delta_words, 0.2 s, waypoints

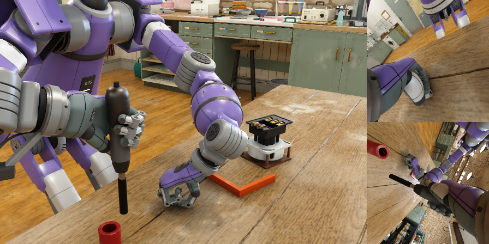R -44 223 488, 93 35 -10, 6 11 99, 0, tips 64 96 79, 21 34 79, 5 30 66, -11 29 67. L -14 500 736, -1 100 0, 98 1 -19, 0, tips 18 -40 104, 19 -54 106, 7 -44 64, -10 -42 57. Base. Camera 1254, 0 36 93, 100 0 0

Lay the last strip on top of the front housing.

R up 1 tipaway 0t500499501i500500498m500502498r500502495 L down 1 tipaway 0t500499500i500501500m500500499r500498499 B500500500
